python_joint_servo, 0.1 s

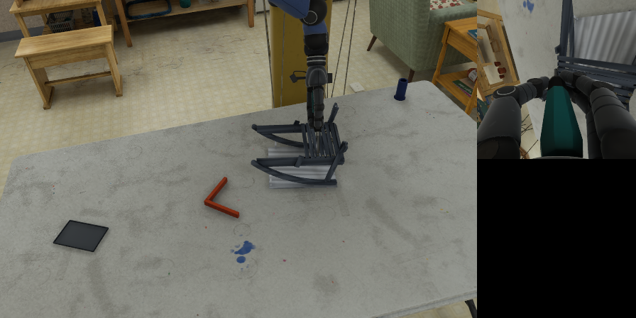R joints 92 40 -123 105 -50 -39 -17, 851 -274 226, 55 -14 -82, -80 20 -57, 18, tips 0 -23 176, 15 15 178, -15 19 177. Torso joints 919. Base. Camera 1865 -687 1038, -74 11 -66, 20 98 -7
arm.servo_j([1.606, 0.691, -2.139, 1.824, -0.872, -0.688, -0.295])
arm.gripper.move(0.018)
arm.move_thumb(0.000, -0.023, 0.176)
arm.move_index(0.015, 0.015, 0.178)
arm.move_middle(-0.015, 0.019, 0.177)
torso.move(0.919)
base.move(0.000, 0.000, 0.000)

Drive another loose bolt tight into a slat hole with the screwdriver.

arm.servo_j([1.606, 0.692, -2.138, 1.825, -0.872, -0.685, -0.296])
arm.gripper.move(0.003)
arm.move_thumb(0.000, -0.003, 0.167)
arm.move_index(0.015, 0.001, 0.171)
arm.move_middle(-0.015, 0.001, 0.169)
